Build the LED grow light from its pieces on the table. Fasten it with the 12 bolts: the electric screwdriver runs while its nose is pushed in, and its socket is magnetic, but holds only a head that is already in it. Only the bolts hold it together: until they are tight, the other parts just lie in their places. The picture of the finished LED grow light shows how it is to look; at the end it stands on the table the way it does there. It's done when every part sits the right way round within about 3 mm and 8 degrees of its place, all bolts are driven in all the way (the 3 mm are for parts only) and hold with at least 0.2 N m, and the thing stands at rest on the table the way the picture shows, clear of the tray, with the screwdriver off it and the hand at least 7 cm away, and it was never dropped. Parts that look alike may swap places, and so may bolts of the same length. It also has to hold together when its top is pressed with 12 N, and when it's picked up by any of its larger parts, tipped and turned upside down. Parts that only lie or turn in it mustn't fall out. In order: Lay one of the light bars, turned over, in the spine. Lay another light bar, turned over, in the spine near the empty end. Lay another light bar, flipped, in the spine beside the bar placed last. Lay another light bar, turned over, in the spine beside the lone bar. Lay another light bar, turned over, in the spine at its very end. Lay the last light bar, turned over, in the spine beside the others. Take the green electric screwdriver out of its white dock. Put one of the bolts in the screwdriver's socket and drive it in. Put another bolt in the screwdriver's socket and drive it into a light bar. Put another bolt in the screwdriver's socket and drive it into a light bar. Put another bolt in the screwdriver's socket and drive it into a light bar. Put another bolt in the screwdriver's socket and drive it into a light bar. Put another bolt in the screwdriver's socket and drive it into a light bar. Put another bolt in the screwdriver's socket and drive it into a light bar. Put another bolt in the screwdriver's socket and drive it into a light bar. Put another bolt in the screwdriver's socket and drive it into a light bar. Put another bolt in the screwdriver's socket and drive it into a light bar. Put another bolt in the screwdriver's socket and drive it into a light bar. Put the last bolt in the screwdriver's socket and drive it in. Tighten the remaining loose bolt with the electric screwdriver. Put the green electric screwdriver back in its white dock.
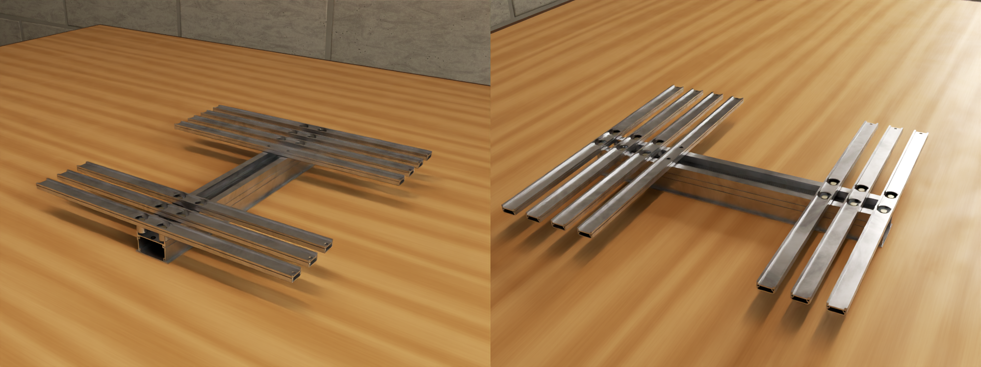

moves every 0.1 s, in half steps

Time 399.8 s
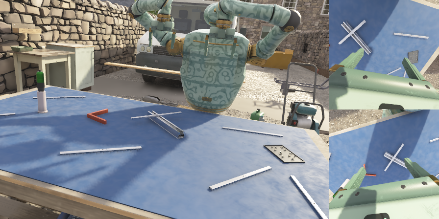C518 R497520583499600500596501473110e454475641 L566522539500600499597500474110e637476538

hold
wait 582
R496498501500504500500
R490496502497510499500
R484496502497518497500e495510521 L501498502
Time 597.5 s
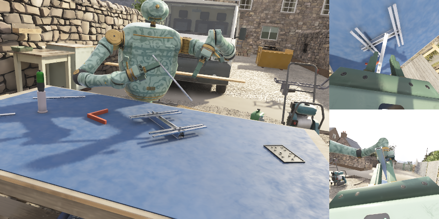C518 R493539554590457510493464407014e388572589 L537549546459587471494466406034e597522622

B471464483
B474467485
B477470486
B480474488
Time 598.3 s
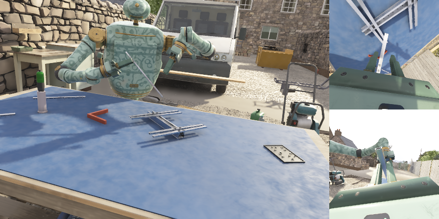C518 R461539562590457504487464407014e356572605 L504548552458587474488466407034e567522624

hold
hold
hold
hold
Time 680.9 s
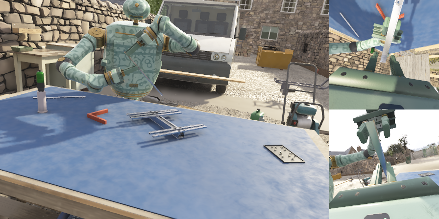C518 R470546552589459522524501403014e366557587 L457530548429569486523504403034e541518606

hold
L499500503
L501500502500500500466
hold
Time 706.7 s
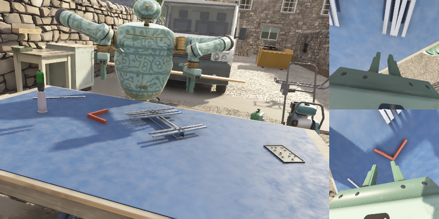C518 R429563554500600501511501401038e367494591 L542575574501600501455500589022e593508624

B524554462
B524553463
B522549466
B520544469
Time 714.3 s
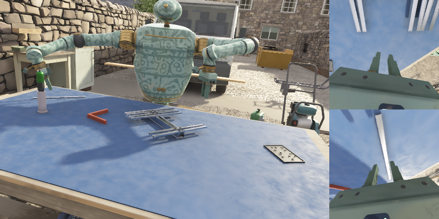C518 R336597608533594513455503589034e364526652 L558575553501600501469500595022e618507591

R485548510503512503500
R493528505
R497514503
hold
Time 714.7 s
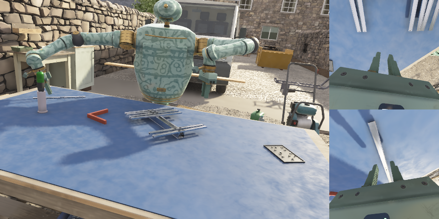C518 R334604610532594513459501591034e364523647 L558575553501600500469500595022e618507591

R500500500
hold
hold
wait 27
R500500500
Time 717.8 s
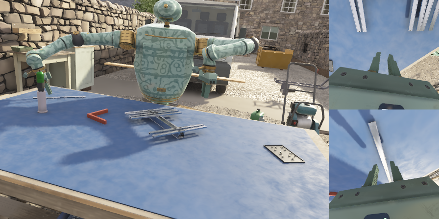C518 R334604609532594513459501591034e364523647 L558575553501600500469500595022e618507591

R502502499
R503506501
R503510501
R501514502
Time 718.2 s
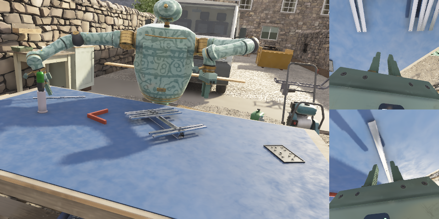C518 R335606609532594513459501591034e364523647 L558575553501600500469500595022e618507591

R503516501
R503516501
R503516501
R503514501
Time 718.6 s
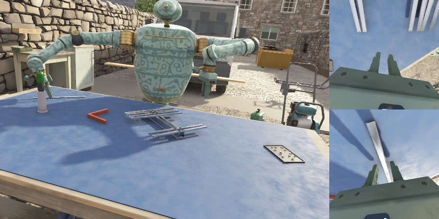C518 R335609609532594513459501591034e364522644 L558575553501600500469500595022e618507591

R503508501
R501502502
R500500500500500500466
hold
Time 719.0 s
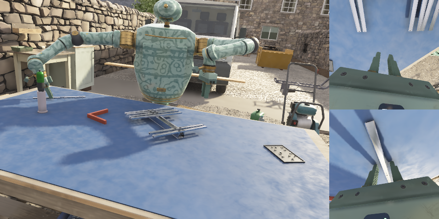C518 R335611610532594513459501591033e364522643 L558575553501600500469500595022e618507591

hold
hold
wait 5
R501496502
R500490500 L496498501
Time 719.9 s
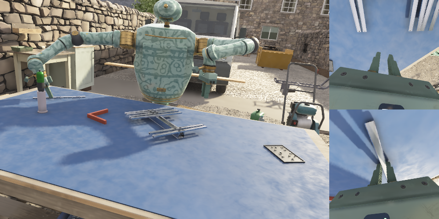C518 R335610610532594513459501591014e364522643 L558575552501600501469500595022e618507591

R502470499 L493494503499502503500
R503450501e499500541 L486490503500504506500
R511434500499496496500 L481486505500504506500
R522424496497490493500 L476486505500506506500
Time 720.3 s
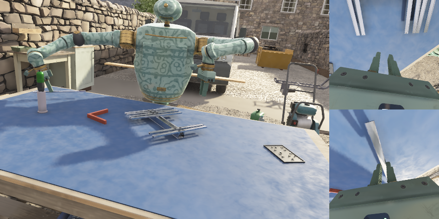C518 R336601609532594513458502591014e364523651 L555573553497600500471499596022e617507591

R542424488494482483500e502496532 L474488506501506508500
R569428480490472474500 L476486505501506508512
R589436476485464467500 L477486507499506509500
R599442473479460463500 L474486506499506509500
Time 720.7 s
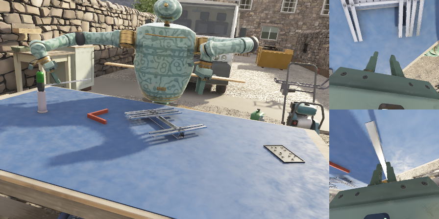C518 R349586605544589513443517581014e365522657 L550570554492600501476497597034e616506590

R604446470474460461500 L474484506499506509500
R606448470471460460500 L476484505499506509500
R608450469470462460500 L476484505499506509500
R608452469467462459500 L476486505499506509500
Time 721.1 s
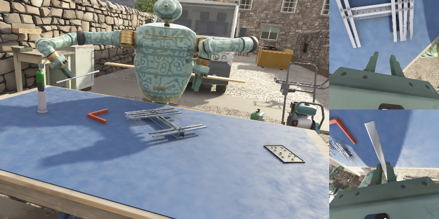C518 R373574598565575512432552552014e365522658 L544566555485599501481496598034e616506590

R607454467465464460500e500508494 L474486506501506508500
R607456467461468459500 L474484506501506508500
R607460467459470460500 L476484505499504509500
R608462469457472461500 L476484505499504509500
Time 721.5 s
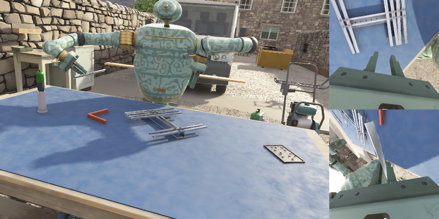C518 R396566591581557511442579517014e364523656 L539563556479598501485495599034e615507589

R610464468454476460500 L475486508499506509500
R607466467452478459500 L476486505499506509500
R607468467450480459500 L474484506499506509500
R610472468451484461500 L474486506498506507500
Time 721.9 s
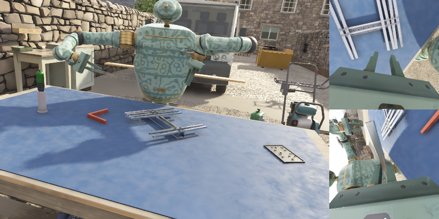C518 R419560584593536509467592477014e364522650 L533560557473596502490495599034e614507588

R610476468449488462500 L476486505498506507500
R607478467446492461500 L476484505499506509500
R609480466444496461500 L476484505499506509500
R607484467445498463500 L476484505497504510500
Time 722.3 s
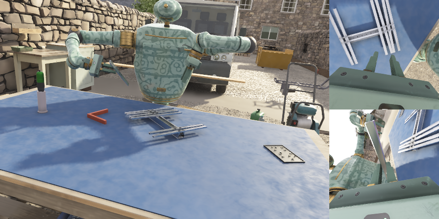C518 R442556577599512506494580441014e365520638 L528557558468595502494496600034e612507586

R607488467445502463500 L474484506497504510500
R607492465445506463500 L474484506499506509500
R607494465444510466500 L474484506499506509500
R603496467446512465500 L476486505499506509500
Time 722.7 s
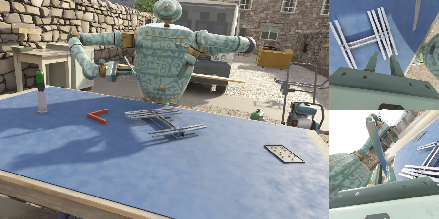C518 R462554570600491503508554416014e370523620 L523554559462593502498497600034e611508585

R605500466446516465500 L479486506498504507500
R603506467447520467500 L480488503498504507500
R594508470452520471500 L484490504498504505500
R582506473460520475500 L493494503
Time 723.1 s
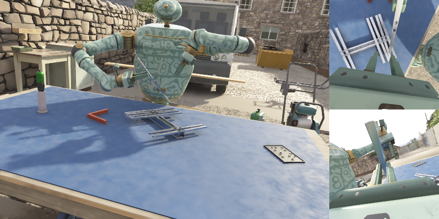C518 R485555562594466500505512401014e381539604 L519552560458591503502498600034e609508584

R559504479471516481500
R532504488485510489500e528546494
R513504495494506496500
hold
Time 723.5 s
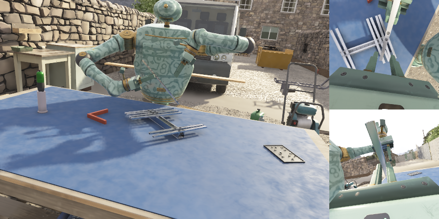C518 R492555560591459498499501400014e388549601 L519552560458591503502498600034e609508584

hold
hold
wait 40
L501502502499500503500
L504510500500500504500
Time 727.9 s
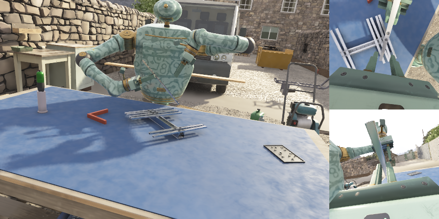C518 R492556559591459498498501400014e388549601 L519552560457590502502498600034e610508584

L513528499500500511500
L523552500501500519500
L535572502502498527500
L542588503500498534500
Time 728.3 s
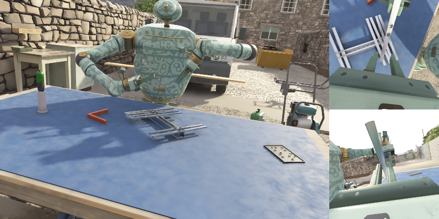C518 R492556559591459498498501400014e388549601 L524562559446584503502498600034e618518590

L539588502500500532500e552564561
L528578500500500528500
L507566502501498519500
L486550503500498511500
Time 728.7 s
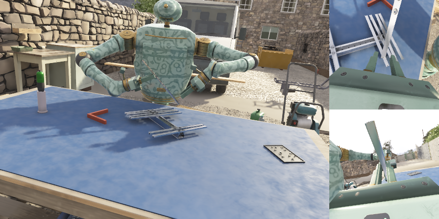C518 R492556560591459498498501400014e388549601 L530578560431572503502498600034e625531600

L475536503
L474528504
L480520503
L490510502500500500500
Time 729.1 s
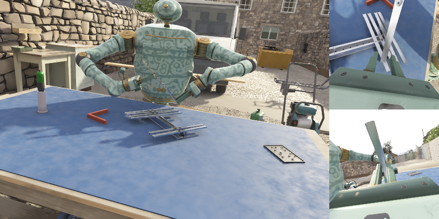C518 R492556559591459498498501400014e388549601 L524586560429570502501498600034e622535598

L496504501
hold
hold
L500500500500500500466
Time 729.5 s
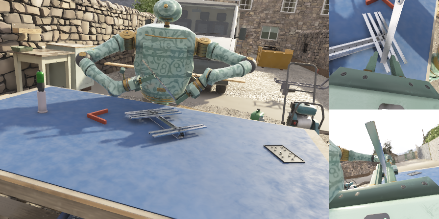C518 R492556559591459498498501400014e388549601 L524587560429570502501498600034e622535597

hold
hold
hold
hold
L501498502
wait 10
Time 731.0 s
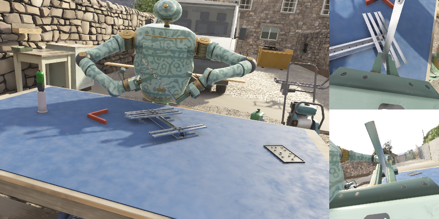C518 R492556560591459498498501400014e388549601 L524587560429570502501498600014e622535597

R501498502500500500524
hold
hold
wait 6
R496502501 L501496502
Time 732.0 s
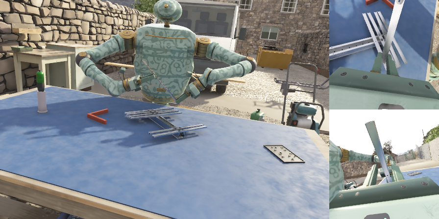C518 R492555560591459498498501400038e388549601 L524587560429570502501498600014e622535597

R490506502 L504494500
R477514500e492514518 L513488499
R460524501e488522530 L521480498
R449532502500500504500 L525482492503496492500
